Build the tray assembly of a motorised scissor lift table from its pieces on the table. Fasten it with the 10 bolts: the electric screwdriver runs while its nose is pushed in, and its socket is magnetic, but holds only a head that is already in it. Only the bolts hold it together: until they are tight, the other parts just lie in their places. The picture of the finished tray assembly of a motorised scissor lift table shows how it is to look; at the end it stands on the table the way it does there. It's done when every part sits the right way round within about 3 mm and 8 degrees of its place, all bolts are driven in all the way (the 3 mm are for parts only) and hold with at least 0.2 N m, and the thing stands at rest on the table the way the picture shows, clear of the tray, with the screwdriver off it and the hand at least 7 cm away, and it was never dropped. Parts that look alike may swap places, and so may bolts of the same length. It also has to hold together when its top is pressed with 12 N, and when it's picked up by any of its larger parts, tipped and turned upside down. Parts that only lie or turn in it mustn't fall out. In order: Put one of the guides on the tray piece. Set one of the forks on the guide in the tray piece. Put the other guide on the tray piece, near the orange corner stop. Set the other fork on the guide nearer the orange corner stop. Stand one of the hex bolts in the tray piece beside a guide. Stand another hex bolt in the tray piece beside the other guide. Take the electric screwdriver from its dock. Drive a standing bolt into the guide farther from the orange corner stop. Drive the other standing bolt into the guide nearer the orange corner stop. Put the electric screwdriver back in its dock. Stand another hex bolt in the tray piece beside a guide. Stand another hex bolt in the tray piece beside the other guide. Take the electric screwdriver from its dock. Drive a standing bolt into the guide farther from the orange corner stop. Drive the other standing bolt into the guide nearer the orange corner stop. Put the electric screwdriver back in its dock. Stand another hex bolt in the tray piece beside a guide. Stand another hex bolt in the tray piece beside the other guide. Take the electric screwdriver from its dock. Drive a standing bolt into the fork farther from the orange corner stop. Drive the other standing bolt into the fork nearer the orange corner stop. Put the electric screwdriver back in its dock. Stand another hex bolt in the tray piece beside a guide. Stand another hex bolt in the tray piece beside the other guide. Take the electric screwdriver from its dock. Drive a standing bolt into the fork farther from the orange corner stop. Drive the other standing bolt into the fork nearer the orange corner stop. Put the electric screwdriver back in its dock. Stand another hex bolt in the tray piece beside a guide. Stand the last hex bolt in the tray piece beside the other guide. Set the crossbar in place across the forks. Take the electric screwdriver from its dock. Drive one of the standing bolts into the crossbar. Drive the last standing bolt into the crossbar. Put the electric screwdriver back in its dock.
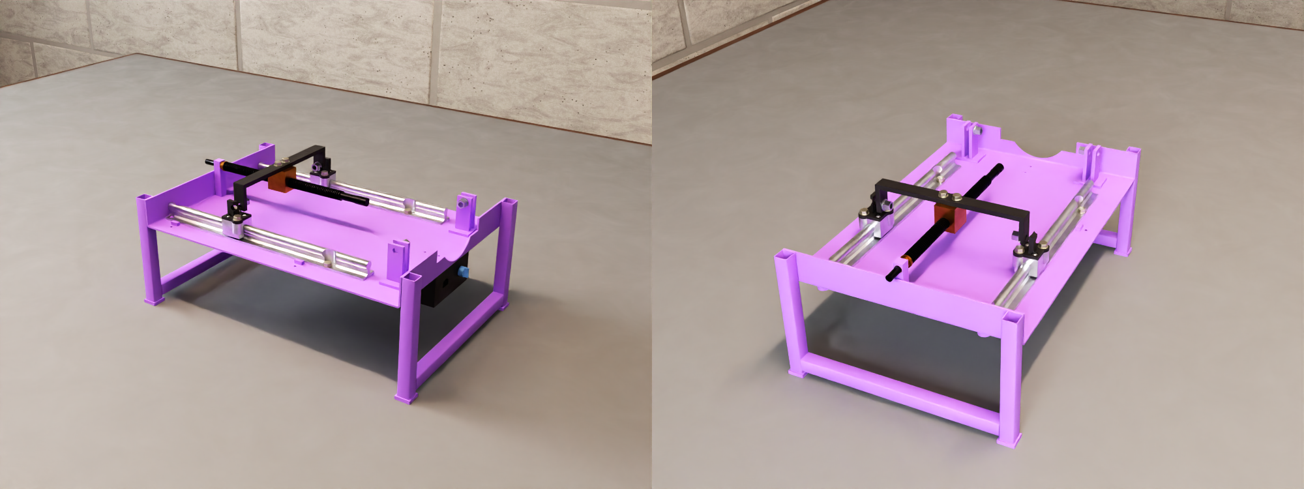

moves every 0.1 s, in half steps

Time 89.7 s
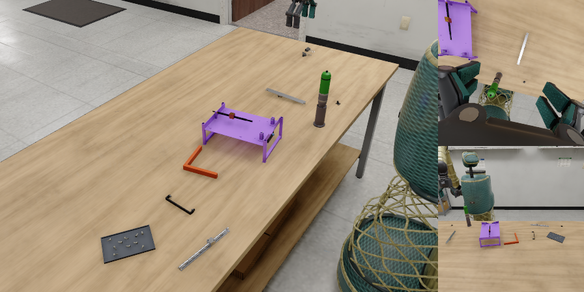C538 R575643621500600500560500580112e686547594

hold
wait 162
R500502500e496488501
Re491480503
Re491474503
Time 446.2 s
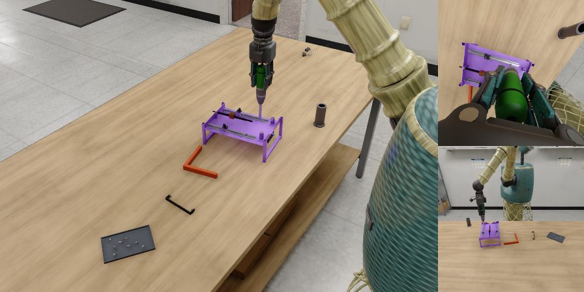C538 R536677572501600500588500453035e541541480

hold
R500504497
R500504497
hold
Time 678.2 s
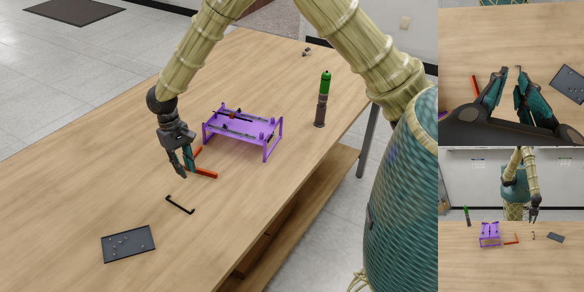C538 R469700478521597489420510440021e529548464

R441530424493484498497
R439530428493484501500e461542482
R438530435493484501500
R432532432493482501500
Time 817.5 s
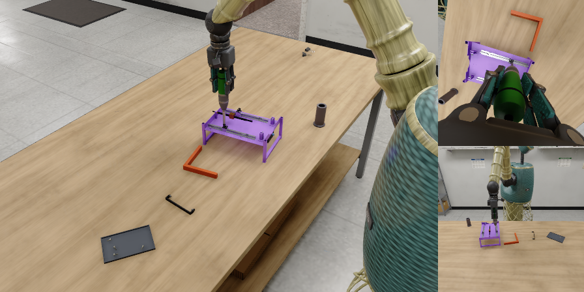C538 R501674558503600502412502547035e558534494

hold
hold
hold
hold
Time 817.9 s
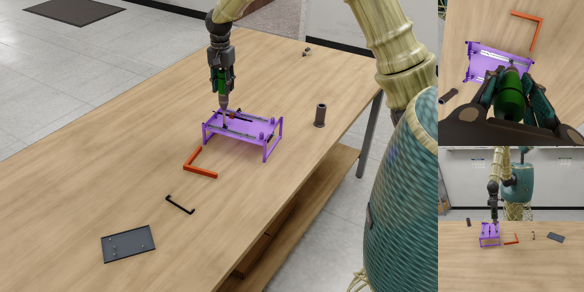C538 R501674558503600502412502547035e558534494

hold
hold
hold
hold
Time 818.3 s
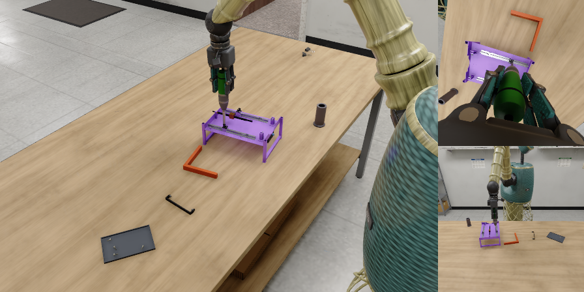C538 R501674558503600502412502547035e558534494

hold
hold
hold
hold
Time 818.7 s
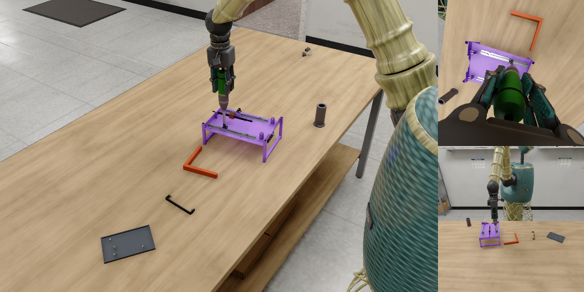C538 R501674558503600502412502547035e558534494

hold
hold
hold
hold
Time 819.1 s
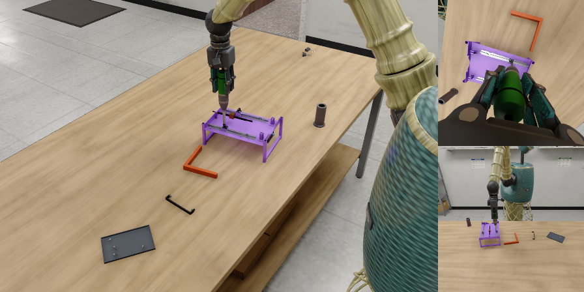C538 R501674558503600502412502547035e558534494

hold
hold
hold
hold
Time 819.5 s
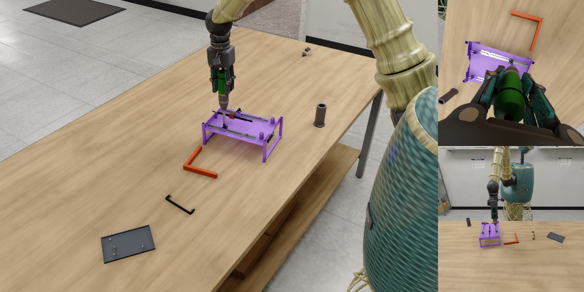C538 R501674558503600502412502547035e558534494

hold
hold
hold
hold
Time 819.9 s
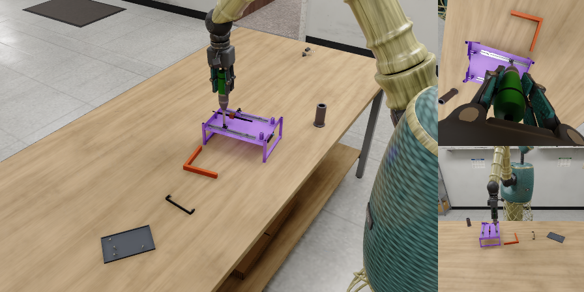C538 R501674558503600502412502547035e558534494

hold
hold
hold
hold
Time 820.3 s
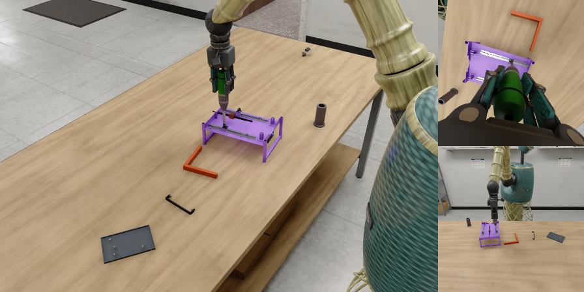C538 R501674558503600502412502547035e558534494

hold
hold
hold
hold
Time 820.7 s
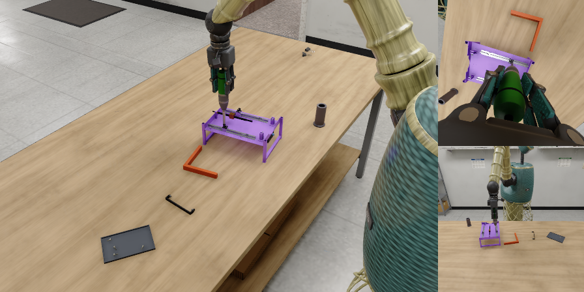C538 R501674558503600502412502547035e558534494

hold
hold
hold
hold
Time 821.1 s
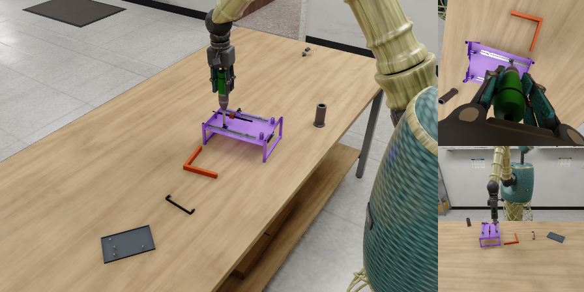C538 R501674558503600502412502547035e558534494

hold
hold
hold
hold
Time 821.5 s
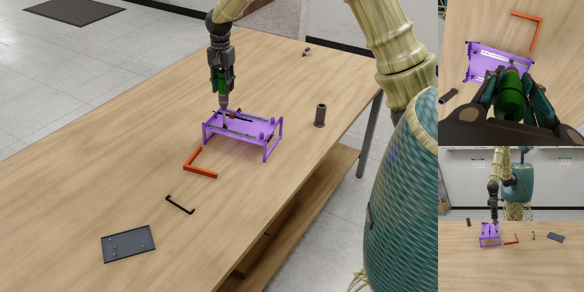C538 R501674558503600502412502547035e558534494

hold
hold
hold
hold
